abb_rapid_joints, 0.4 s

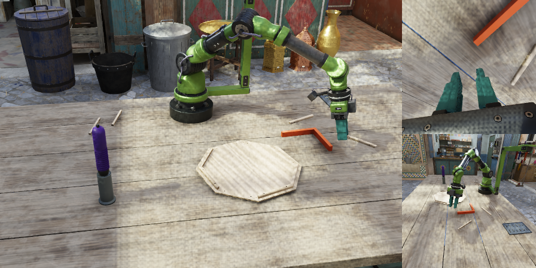R joints -33 48 30 73 -45 59 -8, 374 442 843, 16 18 -97, -85 53 -4, 26. Camera 1481 -205 1527, -86 14 -50, 16 99 1
MoveAbsJ [-32.7,48.3,29.8,73.2,-45.3,59.4,-7.8], vmax, fine, tool0;
g_MoveTo 25.8;

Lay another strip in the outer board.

MoveAbsJ [-47.4,53.7,24.6,64.9,-49.3,58.4,17.7], vmax, fine, tool0;
